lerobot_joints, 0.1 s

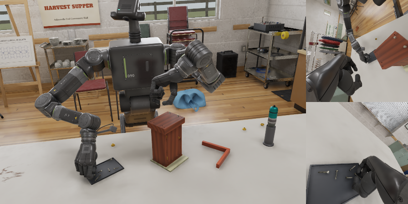R joints 46 49 -60 107 22 -70 65, 523 -244 1, 7 -1 -100, 98 -16 7, 4, tips 18 33 106, 18 60 108, 6 43 74, -10 41 66, -21 39 60. L joints 82 17 -39 69 96 -97 -90, 561 39 301, 39 -33 -86, 65 76 -1, 3, tips 18 -34 106, 18 -60 108, 6 -44 74, -10 -40 66, -22 -39 60. Torso joints 246. Base. Camera 1331 -71 654, -91 10 -40, 13 99 -5
{"right_j1.pos": 46.4, "right_j2.pos": 48.7, "right_j3.pos": -59.5, "right_j4.pos": 106.8, "right_j5.pos": 22.3, "right_j6.pos": -70.4, "right_j7.pos": 65.4, "right_grip.pos": 4, "right_thumb_x.pos": 17.7, "right_thumb_y.pos": 33.2, "right_thumb_z.pos": 106.3, "right_index_x.pos": 18.3, "right_index_y.pos": 60.4, "right_index_z.pos": 107.7, "right_middle_x.pos": 6.3, "right_middle_y.pos": 43.1, "right_middle_z.pos": 74.0, "right_ring_x.pos": -9.7, "right_ring_y.pos": 40.5, "right_ring_z.pos": 65.9, "right_little_x.pos": -20.9, "right_little_y.pos": 38.7, "right_little_z.pos": 60.0, "left_j1.pos": 81.8, "left_j2.pos": 16.8, "left_j3.pos": -39.0, "left_j4.pos": 69.0, "left_j5.pos": 95.9, "left_j6.pos": -97.4, "left_j7.pos": -90.0, "left_grip.pos": 3, "left_thumb_x.pos": 17.6, "left_thumb_y.pos": -34.2, "left_thumb_z.pos": 106.2, "left_index_x.pos": 18.1, "left_index_y.pos": -59.8, "left_index_z.pos": 108.0, "left_middle_x.pos": 6.4, "left_middle_y.pos": -43.8, "left_middle_z.pos": 74.1, "left_ring_x.pos": -9.9, "left_ring_y.pos": -40.2, "left_ring_z.pos": 65.7, "left_little_x.pos": -21.7, "left_little_y.pos": -39.4, "left_little_z.pos": 59.6, "t1.pos": 246.3, "forward.pos": 0.0, "left.pos": 0.0, "turn_left.pos": 0.0}

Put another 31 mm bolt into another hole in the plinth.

{"right_j1.pos": 46.2, "right_j2.pos": 48.6, "right_j3.pos": -59.6, "right_j4.pos": 106.5, "right_j5.pos": 22.0, "right_j6.pos": -70.1, "right_j7.pos": 65.5, "right_grip.pos": 3, "right_thumb_x.pos": 17.8, "right_thumb_y.pos": 33.6, "right_thumb_z.pos": 106.4, "right_index_x.pos": 18.0, "right_index_y.pos": 59.7, "right_index_z.pos": 107.9, "right_middle_x.pos": 6.3, "right_middle_y.pos": 43.1, "right_middle_z.pos": 74.1, "right_ring_x.pos": -9.7, "right_ring_y.pos": 40.6, "right_ring_z.pos": 65.3, "right_little_x.pos": -21.2, "right_little_y.pos": 39.1, "right_little_z.pos": 59.6, "left_j1.pos": 81.8, "left_j2.pos": 16.8, "left_j3.pos": -39.0, "left_j4.pos": 68.9, "left_j5.pos": 95.9, "left_j6.pos": -97.4, "left_j7.pos": -90.0, "left_grip.pos": 2, "left_thumb_x.pos": 17.5, "left_thumb_y.pos": -34.2, "left_thumb_z.pos": 106.2, "left_index_x.pos": 18.1, "left_index_y.pos": -59.1, "left_index_z.pos": 107.7, "left_middle_x.pos": 6.4, "left_middle_y.pos": -43.5, "left_middle_z.pos": 74.0, "left_ring_x.pos": -9.8, "left_ring_y.pos": -40.2, "left_ring_z.pos": 65.5, "left_little_x.pos": -21.6, "left_little_y.pos": -39.4, "left_little_z.pos": 59.7, "t1.pos": 246.3, "forward.pos": 0.0, "left.pos": -0.2, "turn_left.pos": 0.0}
